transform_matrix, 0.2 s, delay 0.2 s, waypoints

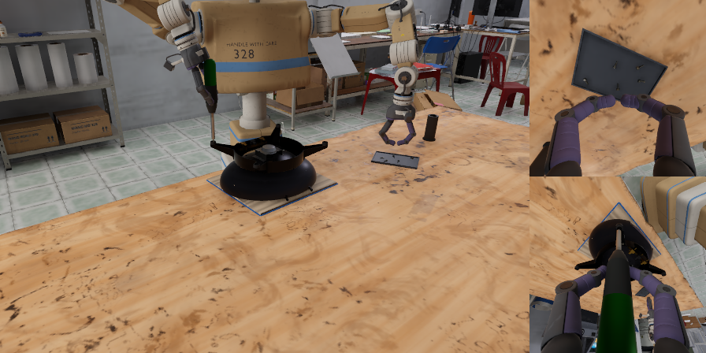R 424 -241 257, 16 33 -93, -90 43 0, 25, tips 0 -21 145, 0 21 146. L 439 375 48, 0 0 -100, -28 -96 0, 6, tips 0 12 130, 0 -11 130. Base. Camera 1518 -424 542, -86 26 -43, 30 96 0
right matrix: -0.400 -0.903 0.158 0.424 -0.839 0.430 0.334 -0.241 -0.369 0.001 -0.929 0.257; gripper: 0.025; thumb: 0.000 -0.021 0.145; index: 0.000 0.021 0.146
left matrix: 0.960 -0.282 -0.003 0.439 -0.282 -0.960 -0.004 0.375 -0.002 0.004 -1.000 0.048; gripper: 0.006; thumb: 0.000 0.012 0.130; index: 0.000 -0.011 0.130
base: 0.000 0.000 0.000

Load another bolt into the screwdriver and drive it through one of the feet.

right matrix: -0.397 -0.903 0.162 0.423 -0.839 0.429 0.334 -0.241 -0.371 -0.003 -0.929 0.254; gripper: 0.010; thumb: 0.000 0.006 0.132; index: 0.000 -0.017 0.125
left matrix: 0.961 -0.275 -0.009 0.439 -0.275 -0.961 -0.005 0.375 -0.007 0.007 -1.000 0.049; gripper: 0.005; thumb: 0.000 0.011 0.130; index: 0.000 -0.010 0.130
base: 0.000 0.000 -0.001
